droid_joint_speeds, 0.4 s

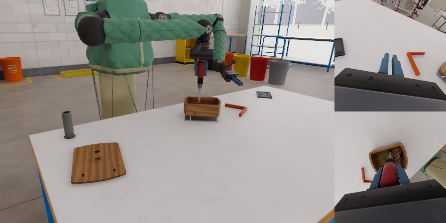R joints 88 20 -89 105 -92 91 -51, 679 107 242, 0 0 -100, -70 -72 0, 35. L joints 32 96 -72 132 -23 -42 -63, 579 541 112, 90 6 -43, 11 -99 8, 10. Torso joints 677. Camera 1578 -705 477, -78 53 -34, 56 83 1

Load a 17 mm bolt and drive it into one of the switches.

[0.01, 0.00, -0.03, 0.00, 0.01, -0.03, 0.00, 0.99, -0.05, 0.03, 0.31, -0.18, 1.51, -0.30, -1.10, 0.91, -0.003]
